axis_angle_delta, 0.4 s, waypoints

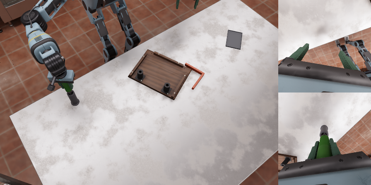R 518 -572 934, -2 2 -100, -62 -79 -1, 33. L 427 286 945, 0 0 -100, -56 -83 0, 100. Base. Camera 1213 -628 1961, -39 28 -88, 57 82 1

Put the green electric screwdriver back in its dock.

right position: -0.1 0.0 -0.6; rotation: -0.14 0.07 0.99 0.1; gripper: 0.0
left position: 0.0 0.0 0.0
